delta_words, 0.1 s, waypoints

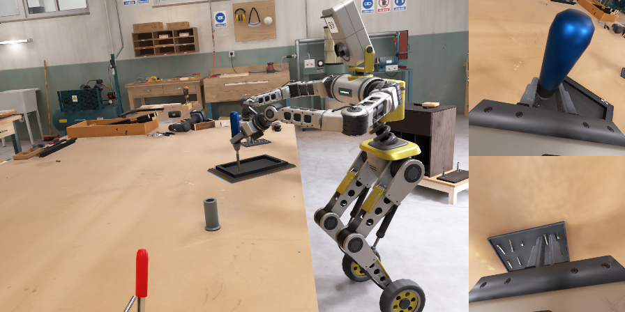R 42 506 2133, 0 100 0, -92 0 -39, 11. L -21 358 1584, -70 53 48, 56 0 83, 34. Base. Camera 521, -2 26 97, 100 8 0

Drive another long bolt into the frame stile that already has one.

R down 1 tipnear 1 close 3 L left 1 down 3 away 1 ccw 1 close 10 B500500500
